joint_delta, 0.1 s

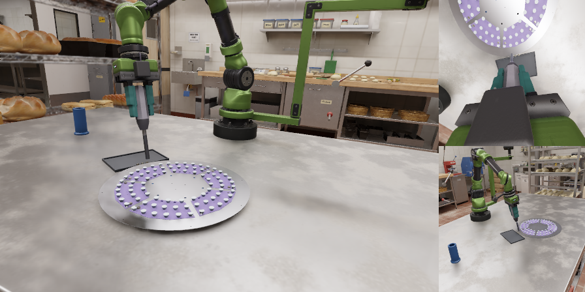R joints 27 23 9 99 -9 67 -104, 419 -104 139, 9 19 -98, 88 -47 -1, 30. Camera 933 319 263, -88 -36 -30, -39 92 5

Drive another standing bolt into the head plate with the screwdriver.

R499500499503501495501470
